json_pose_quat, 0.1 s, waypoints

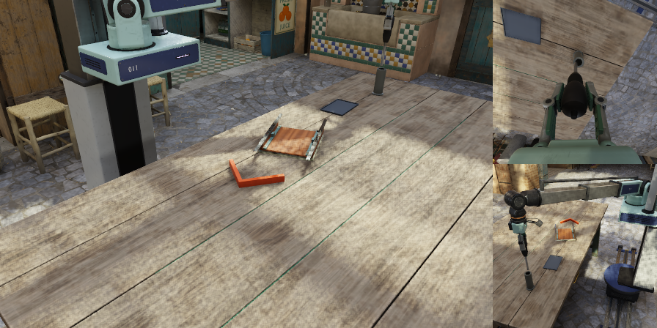R 558 855 291, 1 -2 -100, -35 94 -2, 37. Base. Camera 1292 -750 610, -60 63 -50, 73 68 0
{"arm": {"position": [0.558, 0.855, 0.291], "rotation": [0.002, -0.177, 0.984, -0.009], "gripper": 0.037}, "base": [0.000, 0.000, 0.000]}

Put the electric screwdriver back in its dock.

{"arm": {"position": [0.556, 0.864, 0.292], "rotation": [0.002, -0.175, 0.985, -0.009], "gripper": 0.000}}
